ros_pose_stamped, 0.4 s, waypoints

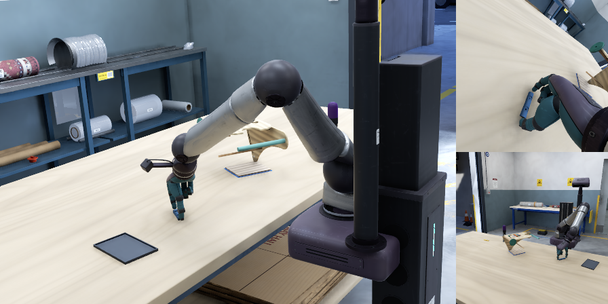R 500 161 18, 0 0 -100, 82 -57 0, 48, tips 15 4 124, 15 90 125, 7 43 74, -10 40 66, -21 39 59. Base. Camera -556 1250 622, 60 -75 -28, -79 -60 -6
pose: {position: {x: 0.4999, y: 0.1609, z: 0.0184}, orientation: {x: -0.885, y: -0.465, z: 0.000, w: 0.001}}
gripper: {position: 0.0480}
thumb: {thumb_x: 0.0151, thumb_y: 0.0037, thumb_z: 0.1242}
index: {index_x: 0.0149, index_y: 0.0900, index_z: 0.1250}
middle: {middle_x: 0.0066, middle_y: 0.0434, middle_z: 0.0740}
ring: {ring_x: -0.0099, ring_y: 0.0403, ring_z: 0.0660}
little: {little_x: -0.0213, little_y: 0.0390, little_z: 0.0595}
base: {forward: 0.0000, left: 0.0000, turn_left: 0.000}

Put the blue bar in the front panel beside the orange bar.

pose: {position: {x: 0.4992, y: 0.1606, z: 0.0135}, orientation: {x: -0.885, y: -0.465, z: 0.000, w: 0.001}}
gripper: {position: 0.0477}
thumb: {thumb_x: 0.0149, thumb_y: 0.0039, thumb_z: 0.1242}
index: {index_x: 0.0149, index_y: 0.0904, index_z: 0.1247}
middle: {middle_x: 0.0066, middle_y: 0.0434, middle_z: 0.0741}
ring: {ring_x: -0.0099, ring_y: 0.0403, ring_z: 0.0659}
little: {little_x: -0.0211, little_y: 0.0391, little_z: 0.0595}
base: {forward: -0.0002, left: -0.0002, turn_left: 0.000}
